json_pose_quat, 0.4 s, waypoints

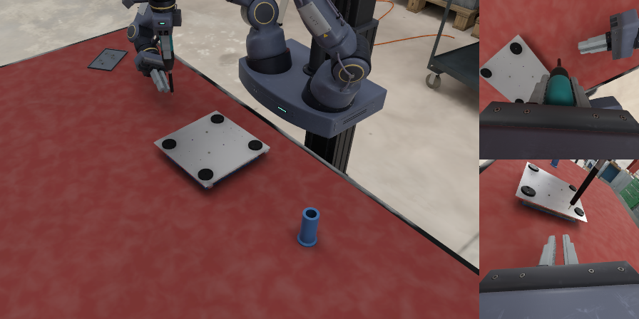R 469 -181 91, 20 90 -39, 85 4 52, 12. L 481 -103 256, 0 0 -100, -59 -81 0, 35. Base. Camera 1029 912 872, -46 -58 -67, -79 62 0
{"right": {"position": [0.469, -0.181, 0.091], "rotation": [0.202, -0.467, -0.691, -0.514], "gripper": 0.012}, "left": {"position": [0.481, -0.103, 0.256], "rotation": [0.000, -0.951, 0.308, 0.000], "gripper": 0.035}, "base": [0.000, 0.000, 0.000]}

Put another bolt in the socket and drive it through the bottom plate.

{"right": {"position": [0.465, -0.233, 0.088], "rotation": [0.081, -0.328, -0.813, -0.474]}, "left": {"position": [0.487, -0.078, 0.257], "gripper": 0.001}}
